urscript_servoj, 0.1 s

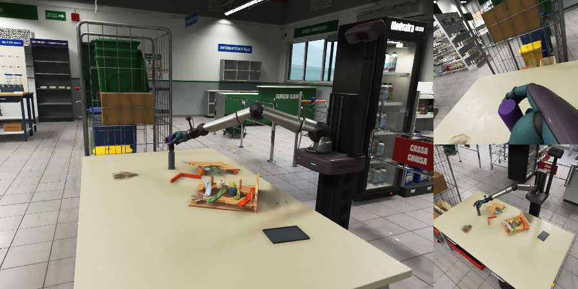R joints 33 74 -14 39 35 2 48, 768 -520 174, 86 -1 -51, 0 -100 2, 69, tips 15 5 124, 24 89 126, 6 89 125, -10 41 64, -21 40 58. Torso joints 642. Base. Camera 1198 1263 573, -38 -90 -22, -92 38 3
servoj([0.5809, 1.2888, -0.2364, 0.6781, 0.6125, 0.0283, 0.8387])
rq_move(71)
set_thumb([0.015, 0.005, 0.124])
set_index([0.024, 0.089, 0.126])
set_middle([0.006, 0.089, 0.125])
set_ring([-0.010, 0.041, 0.064])
set_little([-0.021, 0.040, 0.058])
set_torso([0.642])
set_base([0.000, 0.000, 0.0000])

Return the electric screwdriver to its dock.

servoj([0.5891, 1.2830, -0.2156, 0.6881, 0.6044, 0.0206, 0.8272])
set_thumb([0.015, 0.004, 0.124])
set_ring([-0.011, 0.041, 0.068])
set_little([-0.021, 0.039, 0.059])
set_base([0.000, 0.000, 0.0001])
